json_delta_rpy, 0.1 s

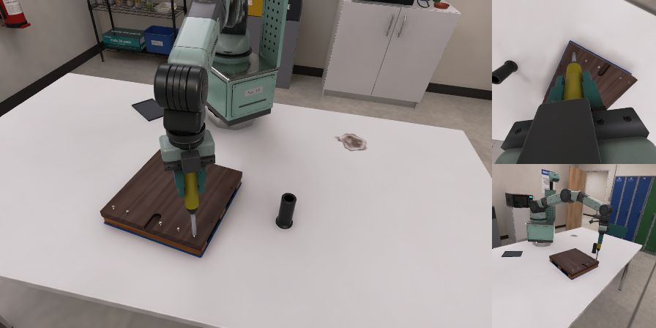R 414 495 223, 0 0 -100, 96 -27 0, 30. Camera 597 930 684, -45 -62 -65, -83 55 5

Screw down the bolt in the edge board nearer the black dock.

{"arm": {"position": {"x": 0.4, "y": -1.2, "z": -2.0}, "grip": 0.00}}
